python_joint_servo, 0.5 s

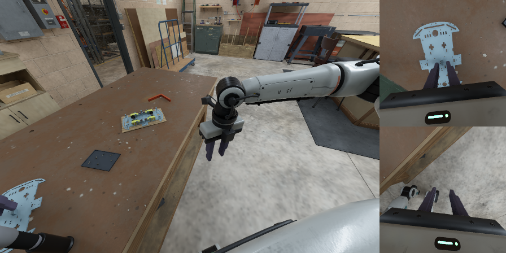R joints 107 51 -110 120 -84 79 62, 386 -205 144, 0 0 -100, 9 -100 0, 44. L joints 52 67 -53 70 76 -87 12, 465 542 46, 0 0 -100, 23 -97 0, 24. Torso joints 337. Base. Head -18 43. Camera 149 -25 552, 70 -23 -68, -31 -95 0
right.servo_j([1.868, 0.883, -1.916, 2.100, -1.466, 1.382, 1.085])
right.gripper.move(0.044)
left.servo_j([0.916, 1.161, -0.930, 1.222, 1.332, -1.517, 0.218])
left.gripper.move(0.024)
torso.move(0.337)
base.move(0.000, 0.000, 0.000)
head.move(-0.314, 0.750)

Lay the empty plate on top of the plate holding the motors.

left.servo_j([0.910, 1.158, -0.930, 1.218, 1.330, -1.508, 0.220])
head.move(-0.313, 0.750)
